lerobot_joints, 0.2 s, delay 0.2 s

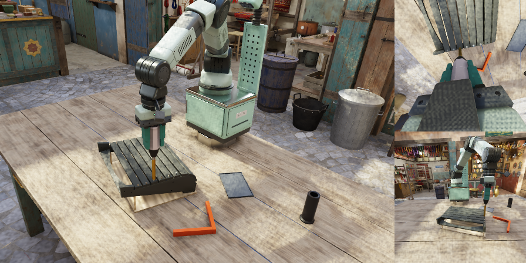R joints -37 45 -22 80 16 59 118, 521 192 250, 0 -3 -100, -96 27 0, 35. Camera 998 838 713, -63 -62 -47, -71 70 5
{"j1.pos": -36.6, "j2.pos": 45.2, "j3.pos": -21.6, "j4.pos": 79.9, "j5.pos": 16.3, "j6.pos": 58.9, "j7.pos": 117.6, "grip.pos": 37}

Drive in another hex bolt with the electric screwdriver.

{"j1.pos": -36.6, "j2.pos": 45.5, "j3.pos": -21.6, "j4.pos": 79.4, "j5.pos": 16.3, "j6.pos": 59.1, "j7.pos": 117.7, "grip.pos": 0}
